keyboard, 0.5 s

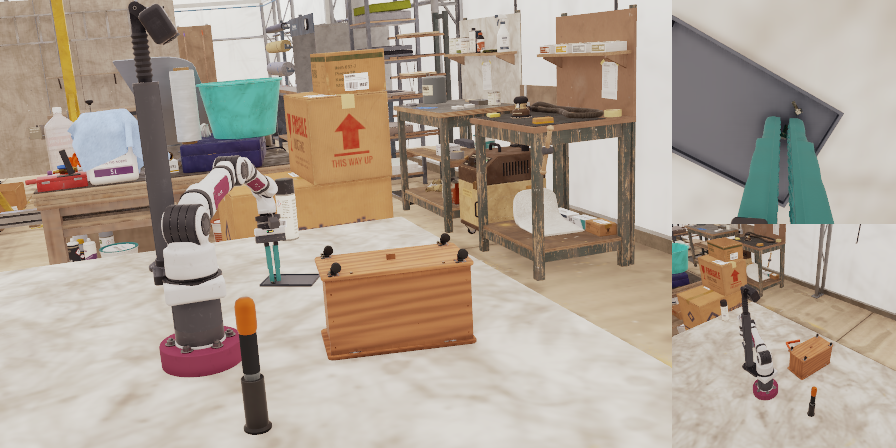R -215 592 1980, 4 98 -17, -98 0 -19, 6. Camera 608, -2 22 97, 100 8 0

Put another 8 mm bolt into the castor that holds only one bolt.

> d1 r27 s15 q8 x6
